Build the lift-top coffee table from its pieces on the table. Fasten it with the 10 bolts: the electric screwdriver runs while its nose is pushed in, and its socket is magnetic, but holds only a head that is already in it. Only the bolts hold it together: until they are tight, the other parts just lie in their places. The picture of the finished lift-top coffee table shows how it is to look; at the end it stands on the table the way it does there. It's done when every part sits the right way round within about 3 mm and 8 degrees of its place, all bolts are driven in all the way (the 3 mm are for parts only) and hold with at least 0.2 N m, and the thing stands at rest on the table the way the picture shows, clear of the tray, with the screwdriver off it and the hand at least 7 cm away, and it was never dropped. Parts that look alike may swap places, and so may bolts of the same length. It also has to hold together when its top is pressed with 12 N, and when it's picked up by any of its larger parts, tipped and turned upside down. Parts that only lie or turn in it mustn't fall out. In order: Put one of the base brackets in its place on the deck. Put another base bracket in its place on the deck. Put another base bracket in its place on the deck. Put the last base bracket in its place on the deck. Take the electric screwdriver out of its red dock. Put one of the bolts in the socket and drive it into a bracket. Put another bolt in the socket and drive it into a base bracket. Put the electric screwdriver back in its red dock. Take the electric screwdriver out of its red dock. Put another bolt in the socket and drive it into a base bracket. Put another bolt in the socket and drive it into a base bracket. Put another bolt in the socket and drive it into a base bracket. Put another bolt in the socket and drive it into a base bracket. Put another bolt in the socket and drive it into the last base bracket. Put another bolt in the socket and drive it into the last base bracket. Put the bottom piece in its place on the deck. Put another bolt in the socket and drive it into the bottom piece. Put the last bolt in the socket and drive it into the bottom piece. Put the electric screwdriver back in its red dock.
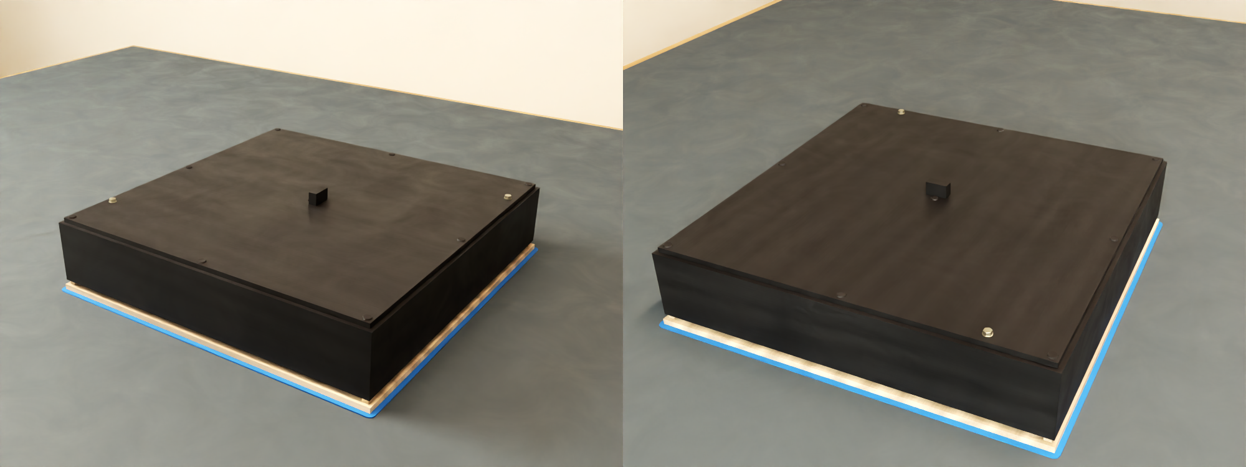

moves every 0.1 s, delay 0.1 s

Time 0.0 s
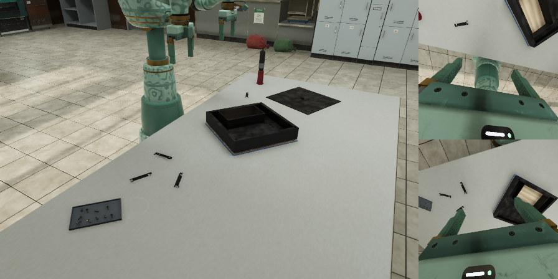C530 R474574534501600500551499586110e405499544 L523573635499600500449499414110e484536693

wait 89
B500499499
B501493495
B502484489
B502475483
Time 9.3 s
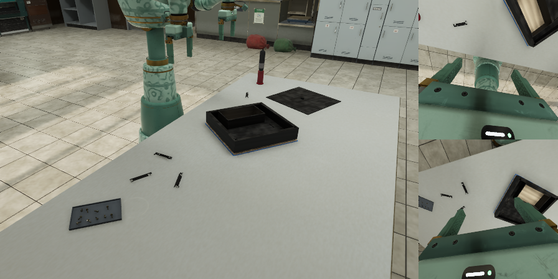C530 R472574533501600500552500586110e403499543 L522573633499600499448499414110e483536692

B503467478
B503461474
R499500499 B503458471
B504455469
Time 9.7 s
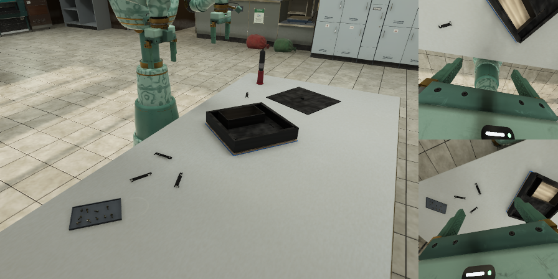C530 R455574515501600500558499582110e389499532 L512573611499600500442499418110e479536675

B504455469
L499499500 B503458471
B503461473
B503467478
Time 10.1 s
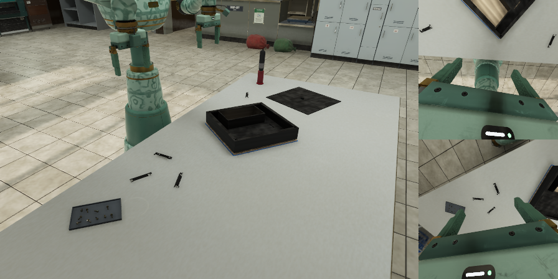C530 R432574495501600500565499576110e368499519 L498573586499600500435500424110e470536653

B502475483
B502485489
B501493495
B502492495
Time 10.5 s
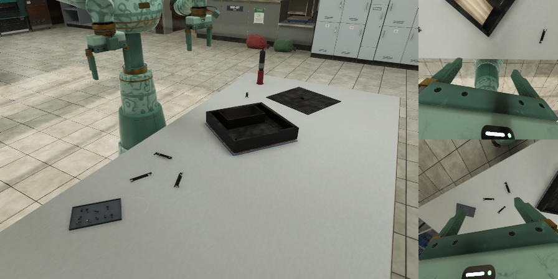C530 R420575487502600500568499573110e355499512 L490573575499600500432500427110e464536640

B505484489
B509474481
B512463474
B514456469
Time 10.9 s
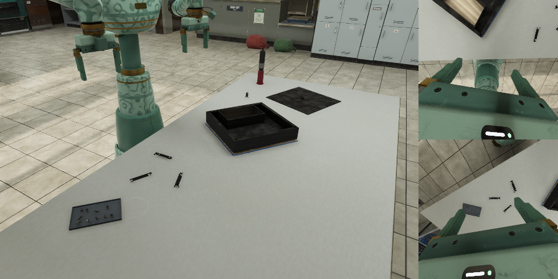C530 R413574481501600499571500571110e348499507 L486573567499600499429499429110e462536632

B515452466
B515451465
B514453466
B513458470
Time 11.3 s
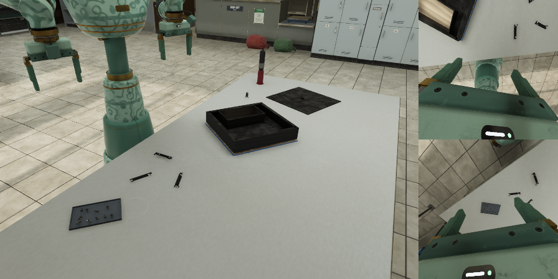C530 R384574458501600500578499562110e326499494 L466573535499600500422499438110e452536606

B511465476
B508474482
B504486490
B503493495
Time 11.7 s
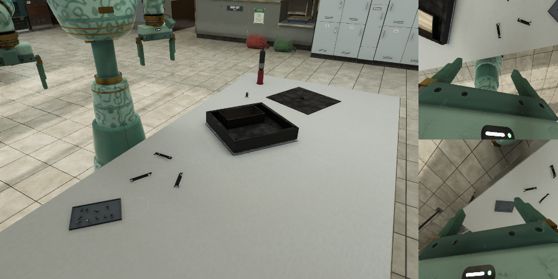C530 R366575446501600500582499557110e308499486 L452573517499600501418500443110e442536588

B506491493
B511482486
B516473479
B519466474
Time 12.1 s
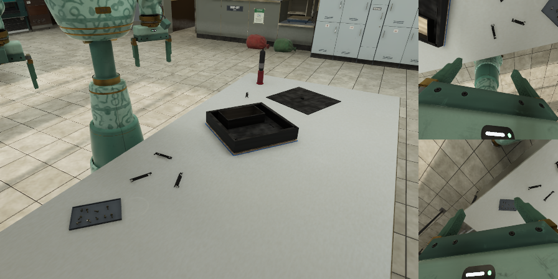C530 R359573443501600499584500554110e302499482 L448573510499600500416499446110e439536581

B522460469
B524457467
B524457467
B523460469
